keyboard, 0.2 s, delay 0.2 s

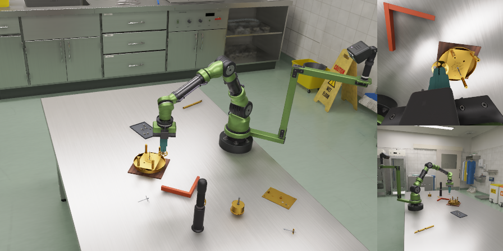R -46 935 1435, -1 100 8, -100 -1 -9, 1. Camera 1079, 3 50 87, 100 -7 0

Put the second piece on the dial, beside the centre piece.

> a15 f25 w10 k3 q1 x1
